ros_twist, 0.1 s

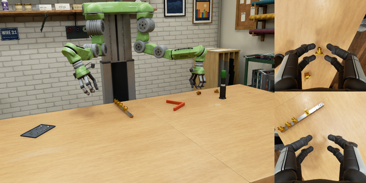R 506 -335 918, 21 36 -91, 87 -50 0, 41, tips 19 -29 146, 18 29 146, -18 28 147, -18 -29 147. L 419 439 824, 3 -11 -99, -97 -26 0, 28, tips 19 24 145, 18 -20 144, -18 -20 144, -18 20 144. Base. Camera 1859 -553 1242, -91 33 -25, 35 93 -5

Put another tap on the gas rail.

right_twist: {linear: {x: 0.000, y: 0.000, z: 0.000}, angular: {x: 0.00, y: 0.00, z: 0.00}}
right_gripper: {position: 0.042}
right_thumb: {thumb_x: 0.000, thumb_y: 0.000, thumb_z: 0.000}
right_index: {index_x: 0.000, index_y: 0.000, index_z: 0.000}
right_middle: {middle_x: 0.000, middle_y: 0.000, middle_z: 0.000}
right_ring: {ring_x: 0.000, ring_y: 0.000, ring_z: 0.000}
left_twist: {linear: {x: 0.004, y: -0.004, z: -0.013}, angular: {x: 0.59, y: 0.13, z: 0.01}}
left_gripper: {position: 0.046}
left_thumb: {thumb_x: 0.000, thumb_y: 0.000, thumb_z: 0.000}
left_index: {index_x: 0.000, index_y: 0.000, index_z: 0.000}
left_middle: {middle_x: 0.000, middle_y: 0.000, middle_z: 0.000}
left_ring: {ring_x: 0.000, ring_y: 0.000, ring_z: 0.000}
cmd_vel: {linear: {x: 0.000, y: 0.000}, angular: {z: 0.00}}
